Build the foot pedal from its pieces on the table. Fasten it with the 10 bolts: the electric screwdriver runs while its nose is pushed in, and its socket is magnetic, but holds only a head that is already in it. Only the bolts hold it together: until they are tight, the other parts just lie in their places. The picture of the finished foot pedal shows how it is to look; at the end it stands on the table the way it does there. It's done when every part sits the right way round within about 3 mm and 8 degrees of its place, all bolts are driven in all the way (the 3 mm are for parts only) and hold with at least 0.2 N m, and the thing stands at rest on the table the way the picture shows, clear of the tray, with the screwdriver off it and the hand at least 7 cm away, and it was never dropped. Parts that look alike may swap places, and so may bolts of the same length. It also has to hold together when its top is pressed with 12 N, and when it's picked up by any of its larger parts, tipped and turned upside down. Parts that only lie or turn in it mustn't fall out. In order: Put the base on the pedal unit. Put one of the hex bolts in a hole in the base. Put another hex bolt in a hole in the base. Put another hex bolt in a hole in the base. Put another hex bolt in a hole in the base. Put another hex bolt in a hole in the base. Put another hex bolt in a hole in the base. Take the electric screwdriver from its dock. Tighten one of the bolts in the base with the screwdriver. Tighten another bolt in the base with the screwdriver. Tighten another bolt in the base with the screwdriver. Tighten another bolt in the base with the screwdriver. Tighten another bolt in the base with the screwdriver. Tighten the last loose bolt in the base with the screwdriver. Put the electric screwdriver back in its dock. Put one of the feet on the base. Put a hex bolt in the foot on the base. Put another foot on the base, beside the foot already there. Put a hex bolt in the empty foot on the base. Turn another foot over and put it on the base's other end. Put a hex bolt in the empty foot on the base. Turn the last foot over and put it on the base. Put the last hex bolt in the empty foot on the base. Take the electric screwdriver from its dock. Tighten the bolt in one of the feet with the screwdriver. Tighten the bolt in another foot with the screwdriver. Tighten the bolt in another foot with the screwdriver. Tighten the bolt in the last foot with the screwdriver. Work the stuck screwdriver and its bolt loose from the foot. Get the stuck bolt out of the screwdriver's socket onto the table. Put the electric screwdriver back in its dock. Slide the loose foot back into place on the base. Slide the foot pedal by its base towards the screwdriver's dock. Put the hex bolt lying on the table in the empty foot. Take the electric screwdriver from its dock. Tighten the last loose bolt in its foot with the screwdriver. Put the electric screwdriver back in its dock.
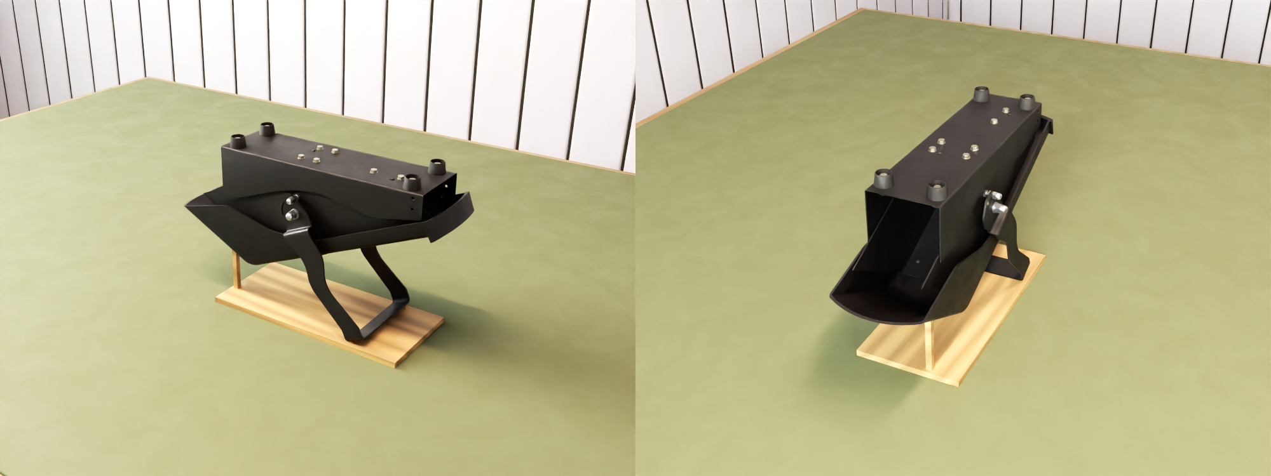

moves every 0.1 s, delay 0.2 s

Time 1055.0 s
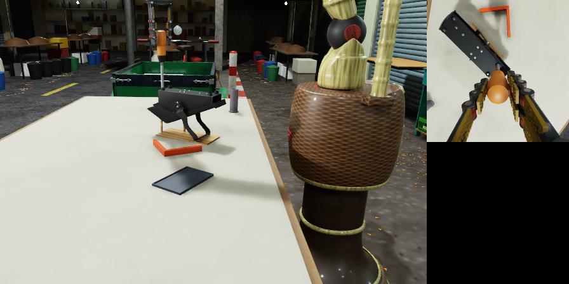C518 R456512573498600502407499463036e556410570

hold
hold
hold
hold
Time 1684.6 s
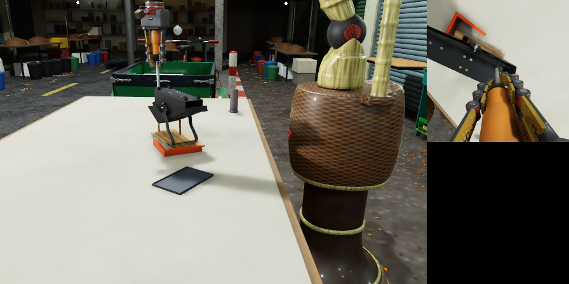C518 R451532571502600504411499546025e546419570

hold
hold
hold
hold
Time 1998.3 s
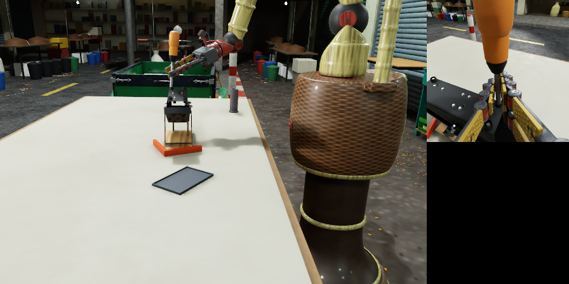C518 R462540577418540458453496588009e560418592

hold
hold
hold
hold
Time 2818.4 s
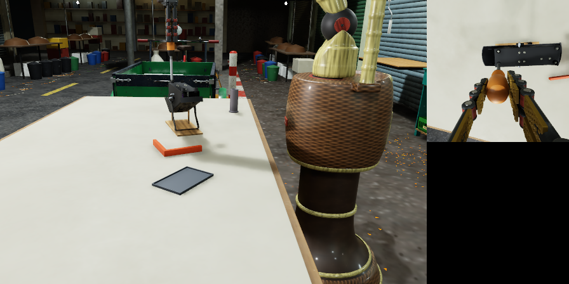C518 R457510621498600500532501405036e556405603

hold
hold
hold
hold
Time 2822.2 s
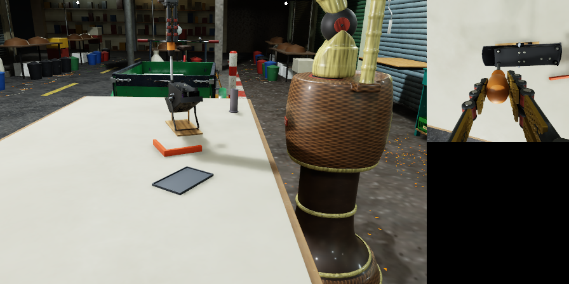C518 R457510621498600501532501405036e557405603

hold
hold
hold
hold
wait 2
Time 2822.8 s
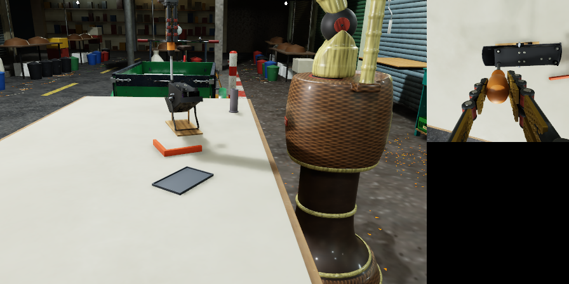C518 R457510621498600501532501405036e557405603

hold
hold
hold
hold
hold
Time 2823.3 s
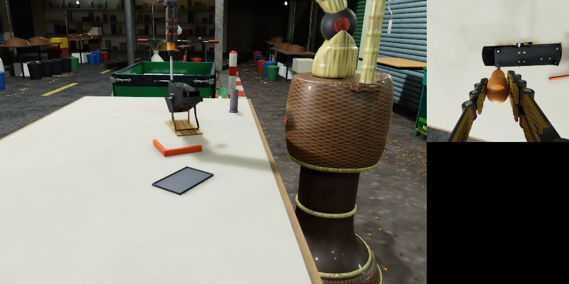C518 R457510621498600501532501405036e557405603

hold
hold
hold
hold
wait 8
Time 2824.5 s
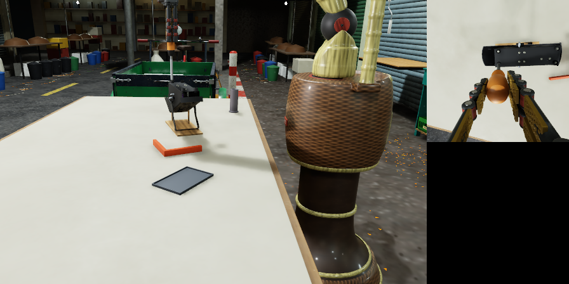C518 R457510621498600501532501405036e557405603

hold
hold
hold
hold
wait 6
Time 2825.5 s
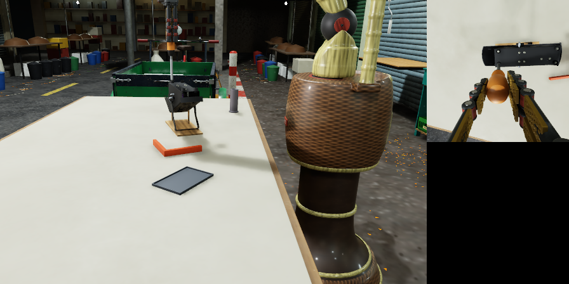C518 R457510621498600501532501405036e557405603

hold
hold
hold
hold
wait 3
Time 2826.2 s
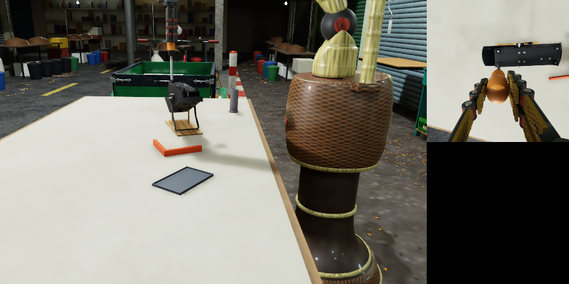C518 R457510621498600501532501405036e557405603

hold
hold
R502497500
hold
hold
R501497501
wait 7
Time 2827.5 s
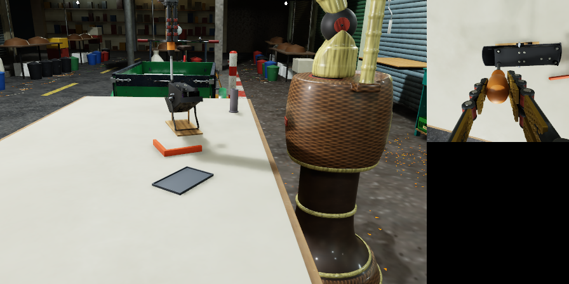C518 R457510621498600501532501405036e557405603

hold
hold
hold
hold
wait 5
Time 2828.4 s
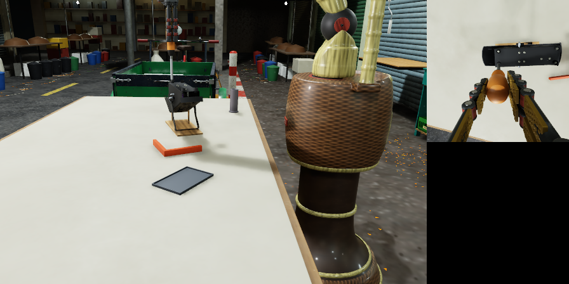C518 R457510621498600501532501405036e557405603

hold
hold
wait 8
R501497500
R500497499
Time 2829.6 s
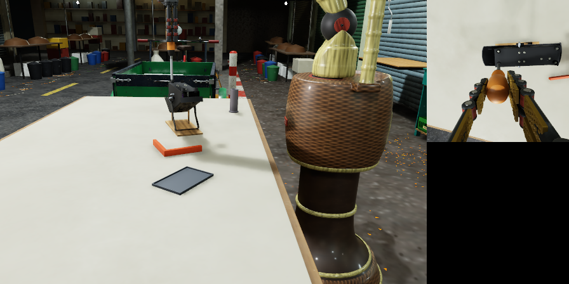C518 R457510621498600501532501405036e557405603

hold
R500498500
R500498500
hold
hold
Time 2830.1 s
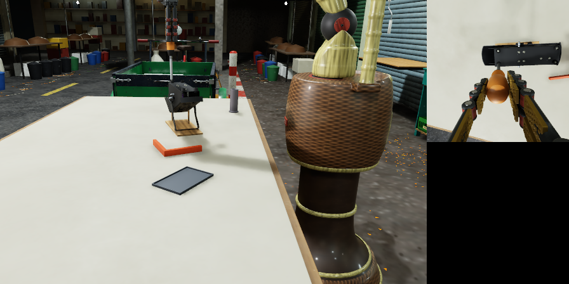C518 R457510621498600501532501405036e556405603

R501497501
hold
hold
hold
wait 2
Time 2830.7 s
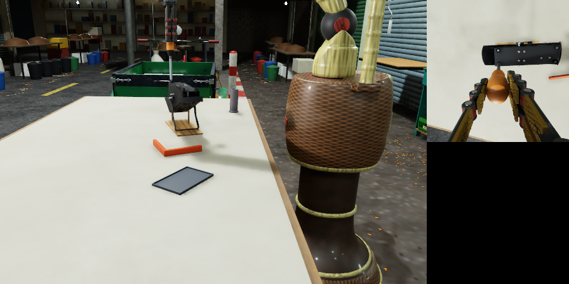C518 R456510621498600501532501405036e556405603

hold
hold
hold
hold
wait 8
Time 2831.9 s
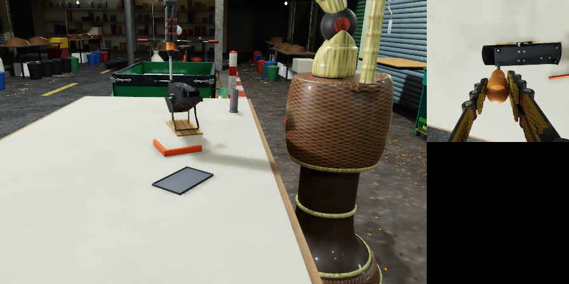C518 R456510621498600501532501405036e556405603

hold
hold
hold
hold
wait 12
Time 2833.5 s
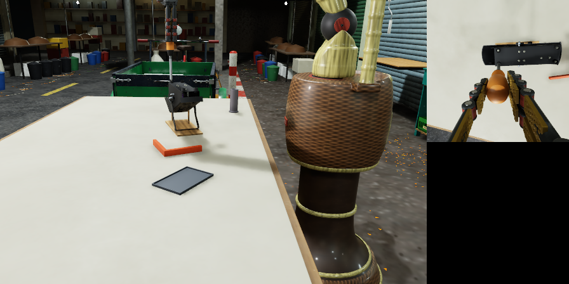C518 R456510621498600501532501405036e556405603

hold
hold
hold
hold
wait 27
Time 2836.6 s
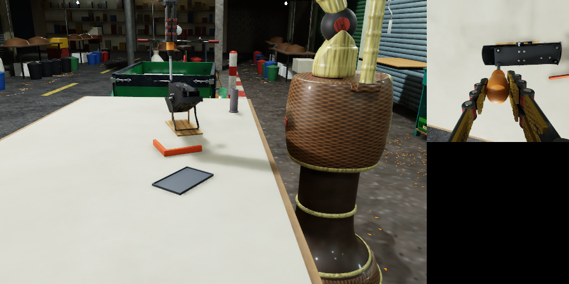C518 R456510621498600501532501405036e556405603

R501499501
hold
hold
hold
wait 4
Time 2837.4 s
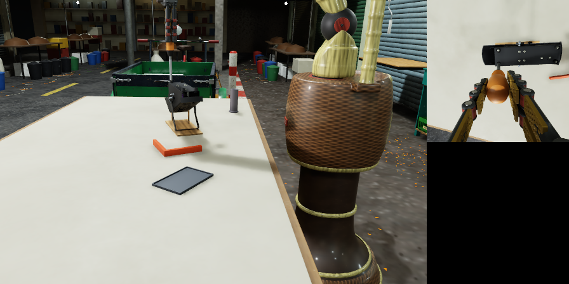C518 R456510621498600501532501405036e556405603

hold
hold
hold
hold
hold
hold
hold
hold
hold
hold
hold
hold
hold
hold
hold
hold
hold
R502498500
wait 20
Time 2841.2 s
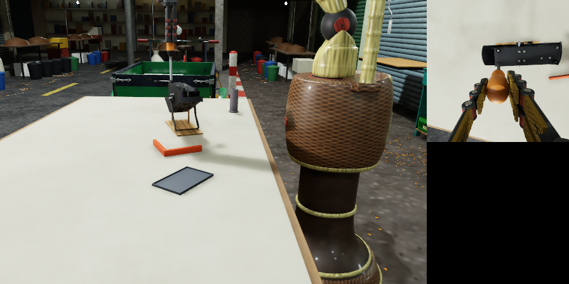C518 R456510621498600501532501405036e556405603

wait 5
R502498501
hold
hold
R501498500
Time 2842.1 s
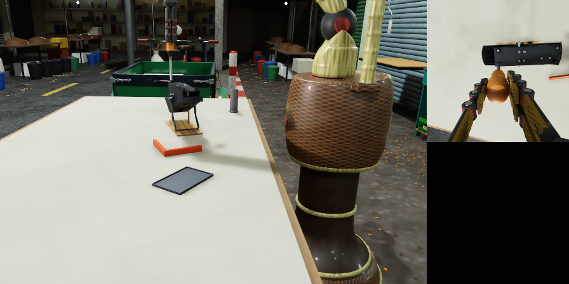C518 R456510621498600501532501405036e556405603

hold
hold
hold
hold
hold
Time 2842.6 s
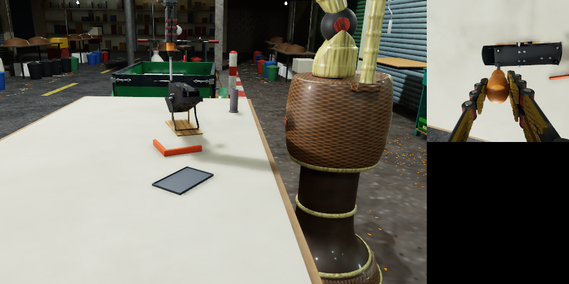C518 R456510621498600501532501405036e556405603

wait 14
R501499501
hold
hold
hold
hold
hold
hold
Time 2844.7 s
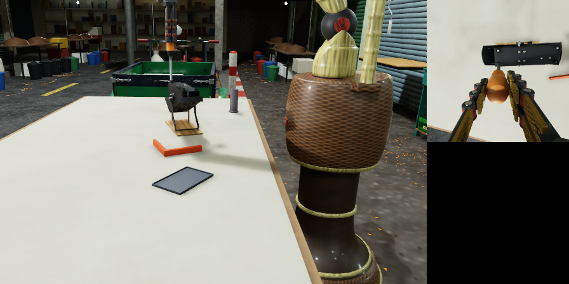C518 R456510621498600500532501405036e556406603

hold
hold
hold
hold
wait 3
